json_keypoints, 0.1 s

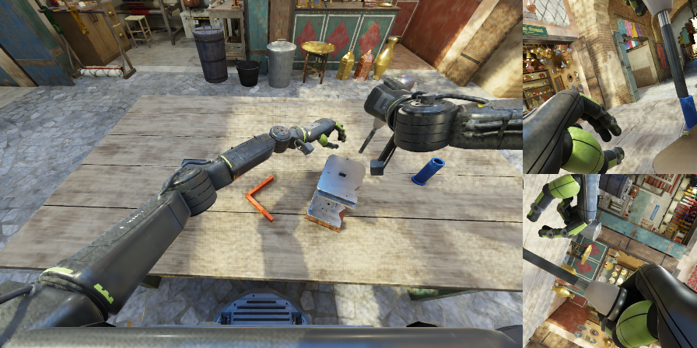R 522 -330 318, 54 -77 -33, 81 58 -2, 0, tips 15 42 122, 21 49 125, 4 44 123, -12 47 121, -28 47 108. L 589 -262 150, 6 -75 -66, -51 55 -66, 13, tips 15 -33 125, 24 -60 126, 6 -61 125, -10 -41 66, -21 -39 59. Base. Head 0 50. Camera 100 -3 565, 64 0 -77, 0 -100 0
{"right": {"points": [456.6, -237.5, 356.7, 513.7, -336.2, 317.9, 529.9, -324.6, 317.4], "thumb": [15.1, 41.8, 122.5], "index": [20.9, 48.9, 124.6], "middle": [4.3, 44.5, 122.6], "ring": [-12.3, 47.2, 121.5], "little": [-28.0, 47.4, 108.3]}, "left": {"points": [581.9, -172.5, 229.8, 580.3, -253.3, 139.6, 596.9, -271.2, 161.3], "thumb": [15.2, -33.1, 124.6], "index": [23.9, -60.4, 125.6], "middle": [6.4, -61.0, 125.0], "ring": [-9.8, -40.5, 65.9], "little": [-21.0, -39.3, 59.4]}, "base": [0.0, 0.0, 0.000], "head": [0.001, 0.872]}

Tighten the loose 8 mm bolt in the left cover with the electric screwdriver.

{"right": {"points": [458.1, -216.4, 351.1, 510.1, -317.5, 311.2, 526.9, -306.7, 310.9], "thumb": [19.4, 64.1, 113.2], "index": [18.9, 27.5, 113.7], "middle": [4.7, 41.3, 120.7], "little": [-28.4, 46.8, 107.9]}, "left": {"points": [581.7, -172.4, 229.6, 580.2, -253.2, 139.5, 596.7, -271.0, 161.0], "thumb": [15.1, -33.1, 124.8], "index": [23.9, -60.6, 125.6], "middle": [6.7, -60.4, 125.8], "ring": [-9.8, -40.6, 65.6], "little": [-20.8, -39.5, 58.7]}, "base": [-0.1, 0.0, 0.000]}
